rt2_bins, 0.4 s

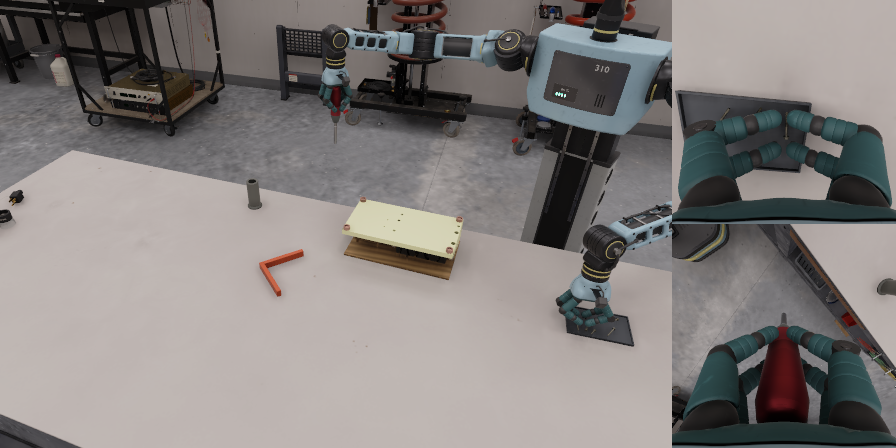R 389 -663 277, 0 0 -100, 91 -42 0, 7, tips 18 -13 128, 19 10 128, -19 12 128, -19 -13 128. L 544 251 17, 17 9 -98, 47 -88 0, 4, tips 19 10 109, 19 -10 109, -19 -10 109, -19 10 109. Base. Camera 1567 343 929, -62 -52 -59, -65 76 0

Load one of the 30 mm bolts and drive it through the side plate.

0 128 128 128 128 128 128 255 128 128 128 127 128 128 128 128 128 127 128 129 138 130 119 128 128 126 246 128 128 128 128 128 128 128 128 128 128 128 128 128 128 128
